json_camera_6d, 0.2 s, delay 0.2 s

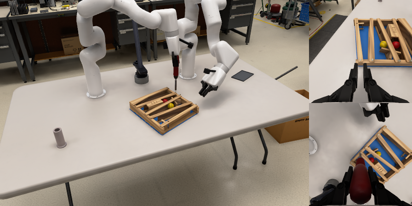R 121 -237 1441, 18 85 50, -20 53 -83, 34. L 275 -63 1417, -62 78 -6, -59 -42 69, 12. Camera 833, -4 -84 -53
{"right": {"position": [0.121, -0.237, 1.441], "rotation": [0.963, -0.045, -0.265, -0.203, 0.525, -0.827], "gripper": 0.034}, "left": {"position": [0.275, -0.063, 1.417], "rotation": [-0.511, -0.462, -0.725, -0.594, -0.420, 0.687], "gripper": 0.012}}

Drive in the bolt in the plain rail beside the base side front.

{"right": {"position": [0.121, -0.230, 1.444], "rotation": [0.963, -0.046, -0.266, -0.203, 0.525, -0.826], "gripper": 0.000}, "left": {"position": [0.275, -0.063, 1.417], "rotation": [-0.511, -0.463, -0.724, -0.594, -0.420, 0.687], "gripper": 0.012}}
